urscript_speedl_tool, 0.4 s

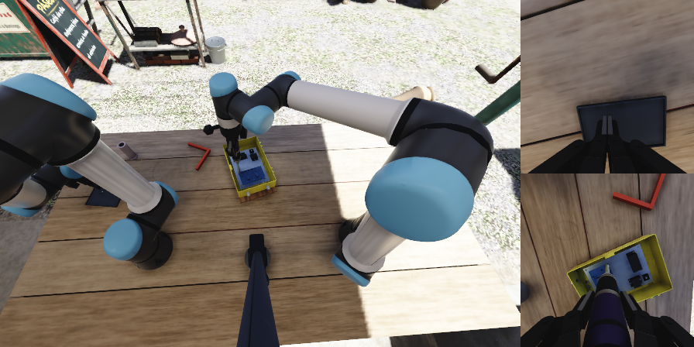R -100 613 466, 0 100 0, 8 0 100, 44. L -743 794 393, 0 100 0, 98 0 -20, 0. Camera 847, 0 87 50, 100 0 0

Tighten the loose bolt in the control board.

speedl(in_tool([0.000, -0.001, 0.017, 0.00, 0.00, 0.00]), a=5) # right
rq_move(151) # right
speedl(in_tool([0.000, 0.000, 0.000, 0.00, 0.00, 0.00]), a=5) # left
rq_move(255) # left
